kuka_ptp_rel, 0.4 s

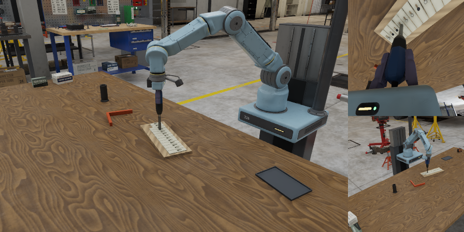R joints 10 45 -12 74 -12 74 2, 649 -170 159, -1 0 -100, 71 71 -1, 28. Torso joints 456. Base. Camera 1269 695 551, -58 -71 -40, -78 63 0

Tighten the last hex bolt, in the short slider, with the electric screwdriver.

PTP_REL {A1 0.09, A2 -0.89, A3 0.03, A4 0.58, A5 0.17, A6 -0.24, A7 -0.06}
GRIP(0.0)
